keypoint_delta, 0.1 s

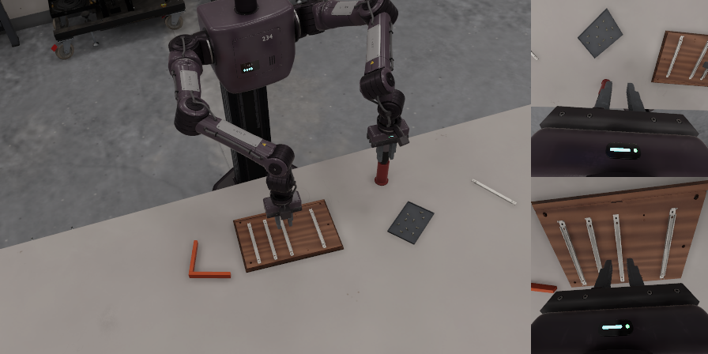R -44 1486 1119, 1 100 0, 97 -1 22, 26. L 272 1298 1215, 1 100 0, -97 1 -23, 26. Base. Camera 2324, -5 75 66, 100 7 0

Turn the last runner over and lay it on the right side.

R500500501 L501500501499500500499500500 B497524479
